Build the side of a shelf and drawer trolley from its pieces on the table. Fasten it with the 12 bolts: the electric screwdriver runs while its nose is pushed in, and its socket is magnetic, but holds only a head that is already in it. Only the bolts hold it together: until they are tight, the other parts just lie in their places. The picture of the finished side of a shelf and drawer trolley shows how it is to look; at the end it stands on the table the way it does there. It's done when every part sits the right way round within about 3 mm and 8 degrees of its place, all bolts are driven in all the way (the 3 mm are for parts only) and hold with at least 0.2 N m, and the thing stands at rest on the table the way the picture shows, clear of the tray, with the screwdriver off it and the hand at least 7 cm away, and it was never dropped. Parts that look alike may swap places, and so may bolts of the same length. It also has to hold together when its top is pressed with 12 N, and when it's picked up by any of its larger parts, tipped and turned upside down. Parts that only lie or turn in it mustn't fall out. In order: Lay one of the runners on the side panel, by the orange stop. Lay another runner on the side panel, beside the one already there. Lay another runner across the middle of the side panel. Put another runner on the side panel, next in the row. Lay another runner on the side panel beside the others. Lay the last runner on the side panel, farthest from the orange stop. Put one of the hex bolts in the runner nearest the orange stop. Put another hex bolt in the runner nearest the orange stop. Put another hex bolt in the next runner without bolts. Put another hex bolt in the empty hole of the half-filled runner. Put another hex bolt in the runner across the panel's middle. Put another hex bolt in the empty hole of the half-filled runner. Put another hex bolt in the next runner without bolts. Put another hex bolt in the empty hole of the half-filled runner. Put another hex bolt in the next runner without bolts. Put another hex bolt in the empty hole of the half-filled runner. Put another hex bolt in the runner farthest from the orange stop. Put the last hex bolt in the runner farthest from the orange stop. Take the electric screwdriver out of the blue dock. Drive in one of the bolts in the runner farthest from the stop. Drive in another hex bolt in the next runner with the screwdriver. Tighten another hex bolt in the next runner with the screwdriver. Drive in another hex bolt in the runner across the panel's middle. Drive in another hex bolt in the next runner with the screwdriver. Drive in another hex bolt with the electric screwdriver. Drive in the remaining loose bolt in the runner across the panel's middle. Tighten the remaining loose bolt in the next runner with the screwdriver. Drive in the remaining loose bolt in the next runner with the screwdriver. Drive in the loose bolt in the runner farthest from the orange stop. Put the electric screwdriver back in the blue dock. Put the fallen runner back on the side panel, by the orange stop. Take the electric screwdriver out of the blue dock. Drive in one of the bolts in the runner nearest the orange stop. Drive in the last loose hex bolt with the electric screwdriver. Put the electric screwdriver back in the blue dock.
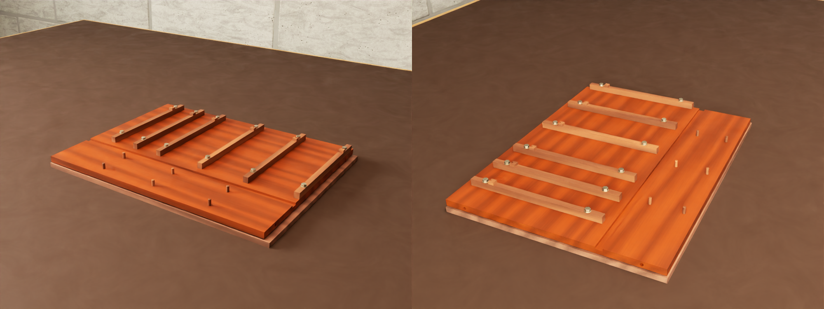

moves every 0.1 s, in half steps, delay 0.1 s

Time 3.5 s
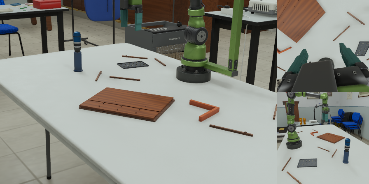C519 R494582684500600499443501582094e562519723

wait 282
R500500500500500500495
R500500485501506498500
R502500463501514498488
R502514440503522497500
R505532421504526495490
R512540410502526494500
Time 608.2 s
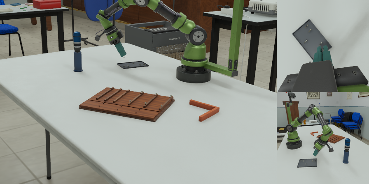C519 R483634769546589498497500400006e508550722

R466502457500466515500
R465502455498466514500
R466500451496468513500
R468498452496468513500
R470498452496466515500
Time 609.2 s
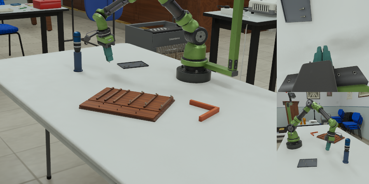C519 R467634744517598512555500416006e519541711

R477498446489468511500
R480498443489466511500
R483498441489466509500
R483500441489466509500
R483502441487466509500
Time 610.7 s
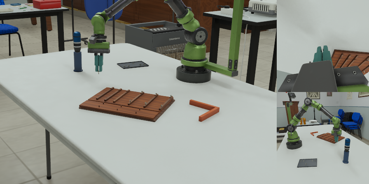C519 R458634694499598480600500498006e524536710

R508502434484468498500
R510502434486466498500
R511502437486466498500
R514500435485466496500
R517500432485466494500
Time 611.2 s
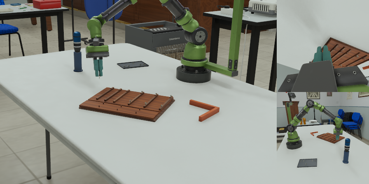C519 R460634675511594466595500532006e519541709

R519500431487466494500
R521500433487466494500
R522500434488466492500
R522500435488468491500
R526500435488468491500
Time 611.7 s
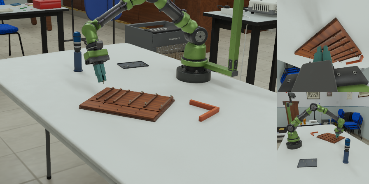C519 R465634658527588462581500558006e515547706

R531502434488466491500
R531504434488466491500
R528506435491468489500
R525514447492474492500
R521522462493482494500
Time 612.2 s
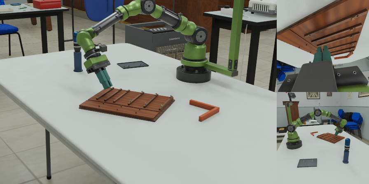C519 R473635640547581465560500580006e509559699

R510518480497490495500
R504508493
hold
hold
hold
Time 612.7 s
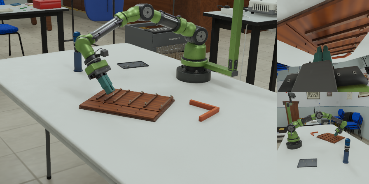C519 R475639637551579467554500584006e507566695

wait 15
R504506495
R511516491499500502500
R513522489
R511516491
R506510493
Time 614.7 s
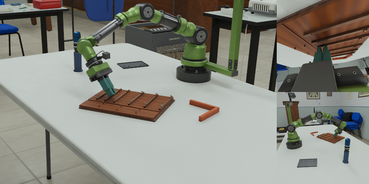C519 R477641635550580467554501584006e508566694

hold
hold
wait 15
R500502500
R500506500
R501506498
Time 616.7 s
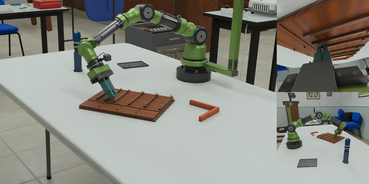C519 R478643634550580467554500584006e508566694

hold
hold
R500502500
hold
hold
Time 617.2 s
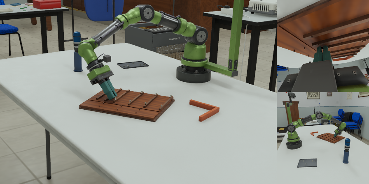C519 R478644634550580467554500584006e508566694

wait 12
R500502500501500502500
R502502501505500505500
R502502501504500507500
R499504502504500507500
R499502502
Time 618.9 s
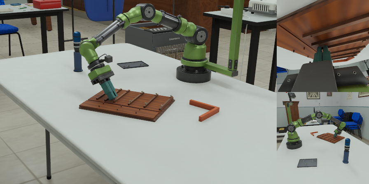C519 R478644634548582469554501584006e509565693

R500500500502500501514
R500500500500500500506
hold
hold
hold
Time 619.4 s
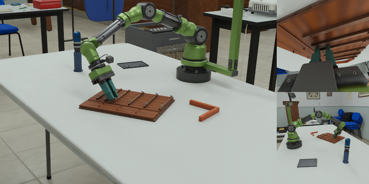C519 R478644634546583470554500584012e509564693

hold
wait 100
R500496500
R500488500
R498478501
R499472502
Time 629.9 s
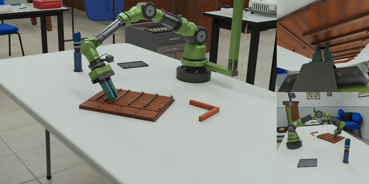C519 R478643634546583470554501584012e510563693

R493470511501504502503
R481472530503510503500
R471478552503520503507
R463488573505528505500
R462496585507532506505
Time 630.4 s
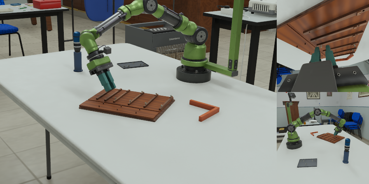C519 R473635643541585466563500578019e512554699

R463502589507536506500
R464504592507536506505
R467502597507534506500
R470500600509534507505
R477500597509536505500
